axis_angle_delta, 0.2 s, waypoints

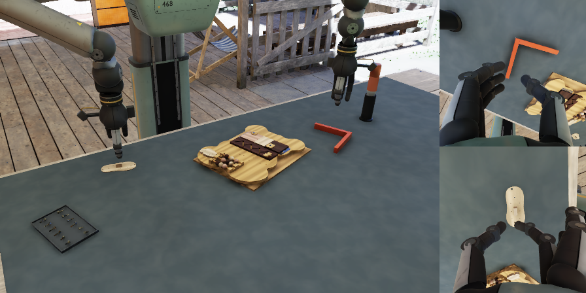R 334 -323 66, 0 0 -100, -96 28 0, 13, tips 0 -21 144, 23 91 138, 0 10 145, -23 91 138. L 493 383 135, 0 0 -100, 56 -83 0, 28, tips 0 24 145, 23 -22 147, 0 -22 147, -23 -22 146. Base. Camera 1340 -570 644, -75 44 -50, 51 86 0

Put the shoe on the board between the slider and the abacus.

right position: -0.3 -0.4 -1.0; gripper: 0.3; thumb: 0.0 0.5 -0.2; index: 0.0 -0.7 0.4; middle: 0.0 -0.7 -0.3; ring: 0.0 -0.3 0.2
left position: -0.1 0.0 0.0; rotation: -0.77 -0.56 -0.30 0.7; gripper: 2.8; thumb: 0.0 0.1 0.0
base: 0.0 0.0 0.0
